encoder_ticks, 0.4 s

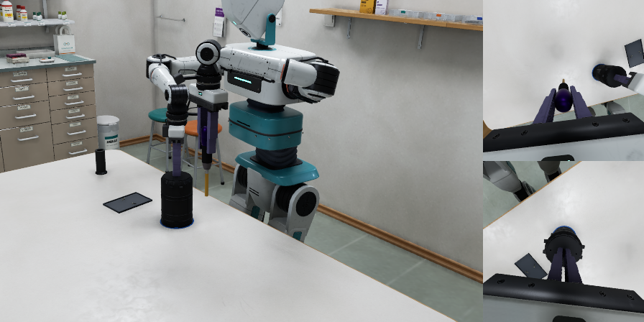R joints 90 1 -95 79 -89 86 -71, 440 58 181, 0 -2 -100, 51 86 -2, 7. L joints 114 53 -98 93 -75 100 -139, 474 298 345, 1 0 -100, 0 -100 0, 35. Torso joints 401. Base. Camera 1179 1447 805, -55 -76 -35, -82 57 4
3077,2057,965,2950,1037,3027,1240,7,3347,2648,929,3106,1197,3187,462,35,401,0,0,2048

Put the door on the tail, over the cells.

3074,2058,963,2949,1035,3024,1238,0,3347,2648,930,3103,1200,3188,458,0,401,0,0,2048
